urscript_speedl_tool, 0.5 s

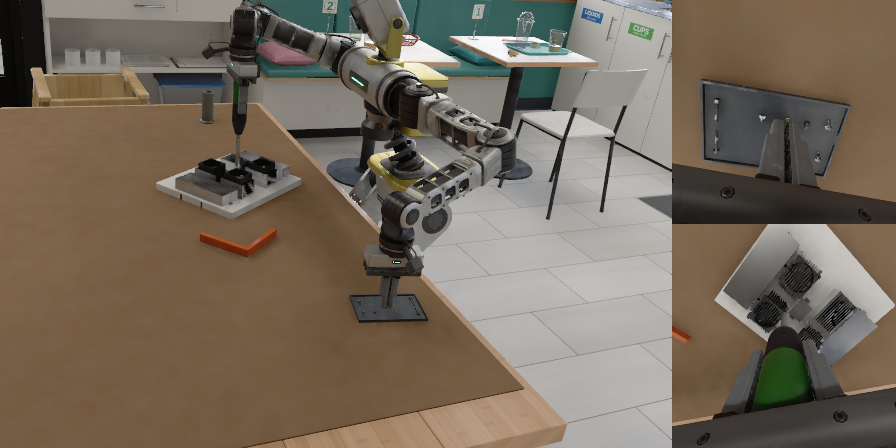R -187 572 1786, -1 100 0, -39 0 92, 37. L 188 787 1263, 0 100 0, -99 0 -15, 3. Base. Camera 818, 5 44 90, 99 -11 0

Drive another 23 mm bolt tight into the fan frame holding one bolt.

speedl(in_tool([0.000, 0.000, 0.009, 0.00, 0.00, 0.00]), a=5) # right
rq_move(255) # right
speedl(in_tool([-0.082, 0.038, -0.011, -0.13, -0.24, 0.50]), a=5) # left
rq_move(242) # left
set_base([0.000, 0.000, 0.000])
